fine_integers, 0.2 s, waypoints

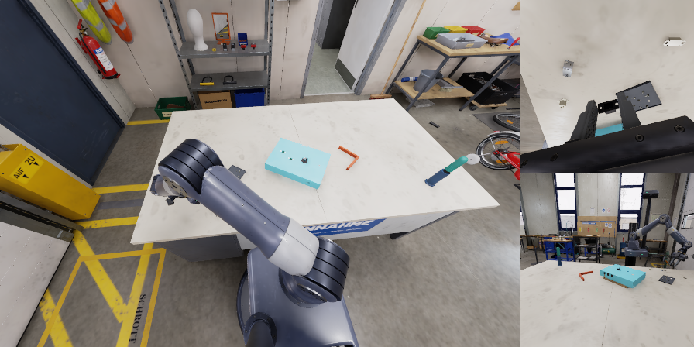R 427 344 93, 24 -50 -83, 81 58 -12, 32. Base. Head -6 54. Camera 14 148 801, 59 -6 -81, -10 -99 0
42730,34442,9278,11658,23703,-4916,3233,0,0,0,-1031,9414

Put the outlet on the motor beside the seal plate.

43983,31530,10245,8623,24218,-5828,2652,5,-15,-1,-1036,9412
